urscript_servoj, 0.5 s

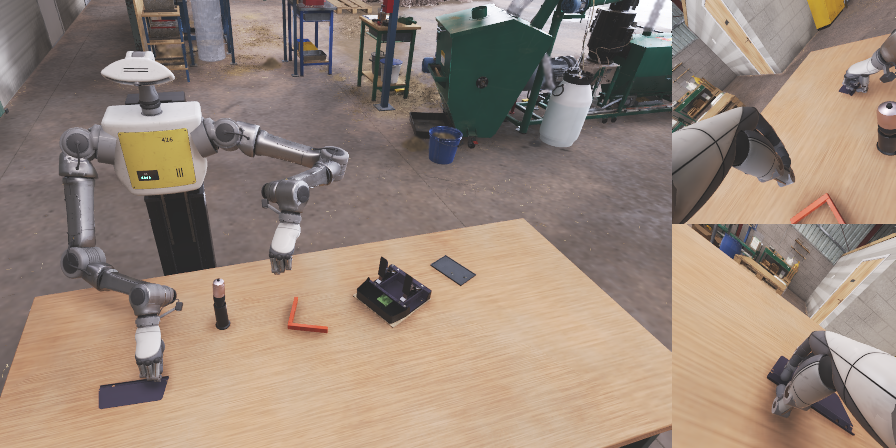R joints 33 12 -47 82 -8 -69 63, 706 -40 771, 18 -1 -98, 98 -5 18, 0, tips 18 39 122, 19 63 124, 7 47 80, -11 44 71. L joints 35 74 -29 123 66 -66 28, 608 338 1018, 0 0 -100, -91 42 0, 0, tips 19 -46 122, 20 -56 123, 7 -48 70, -11 -45 63. Torso joints 732. Base. Camera 1580 218 1892, -78 23 -58, 25 97 4
servoj([0.5830, 0.2064, -0.8287, 1.4246, -0.1467, -1.2029, 1.0939]) # right
rq_move(255) # right
set_thumb([0.018, 0.039, 0.122]) # right
set_index([0.019, 0.063, 0.124]) # right
set_middle([0.007, 0.047, 0.080]) # right
set_ring([-0.011, 0.044, 0.071]) # right
servoj([0.6070, 1.2876, -0.5099, 2.1402, 1.1589, -1.1530, 0.4869]) # left
rq_move(255) # left
set_thumb([0.019, -0.046, 0.122]) # left
set_index([0.020, -0.056, 0.123]) # left
set_middle([0.007, -0.048, 0.070]) # left
set_ring([-0.011, -0.045, 0.063]) # left
set_torso([0.732])
set_base([0.000, 0.000, 0.0000])

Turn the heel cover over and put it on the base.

servoj([0.5791, 0.2039, -0.8311, 1.4087, -0.1536, -1.1858, 1.1001]) # right
rq_move(254) # right
set_thumb([0.018, 0.039, 0.123]) # right
set_middle([0.007, 0.047, 0.081]) # right
rq_move(254) # left
set_thumb([0.019, -0.049, 0.121]) # left
set_index([0.020, -0.053, 0.121]) # left
